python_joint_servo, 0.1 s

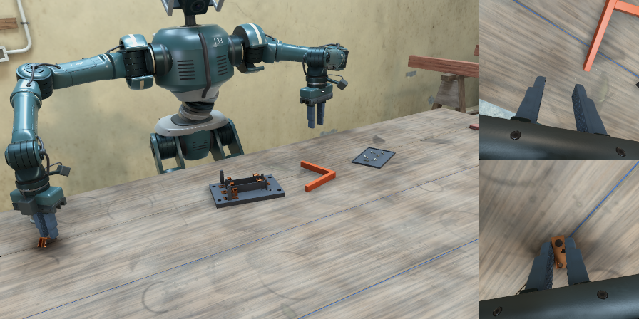R joints 95 70 -120 68 -78 67 -147, 446 -556 24, -1 0 -100, 62 79 0, 15. L joints 69 62 -65 117 -96 100 70, 399 270 138, 0 0 -100, 29 -96 0, 35. Torso joints 333. Base. Camera 1364 -434 529, -84 37 -40, 43 90 -6
right.servo_j([1.650, 1.220, -2.101, 1.189, -1.362, 1.168, -2.559])
right.gripper.move(0.015)
left.servo_j([1.204, 1.078, -1.140, 2.045, -1.677, 1.740, 1.213])
left.gripper.move(0.035)
torso.move(0.333)
base.move(0.000, 0.000, 0.000)

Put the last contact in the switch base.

right.servo_j([1.676, 1.233, -2.096, 1.209, -1.377, 1.194, -2.549])
right.gripper.move(0.009)
left.servo_j([1.197, 1.073, -1.132, 2.050, -1.665, 1.722, 1.215])
